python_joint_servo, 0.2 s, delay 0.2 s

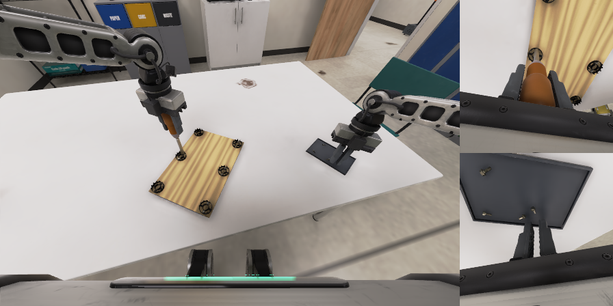R joints 82 61 -103 80 -78 80 41, 423 -373 27, -22 15 -96, -42 -91 -4, 10. L joints 111 36 -120 96 -74 72 30, 466 174 142, -1 0 -100, -40 -92 0, 37. Torso joints 358. Base. Head 0 52. Camera 114 0 464, 62 0 -79, 0 -100 0
right.servo_j([1.435, 1.072, -1.793, 1.403, -1.362, 1.392, 0.710])
right.gripper.move(0.010)
left.servo_j([1.942, 0.628, -2.092, 1.681, -1.288, 1.263, 0.522])
left.gripper.move(0.037)
torso.move(0.358)
base.move(0.000, 0.000, 0.000)
head.move(-0.002, 0.908)

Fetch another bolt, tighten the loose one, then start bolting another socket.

right.servo_j([1.569, 0.954, -1.862, 1.422, -1.534, 1.483, 0.089])
left.servo_j([1.950, 0.630, -2.087, 1.679, -1.279, 1.272, 0.517])
left.gripper.move(0.027)
torso.move(0.348)
head.move(0.000, 0.906)
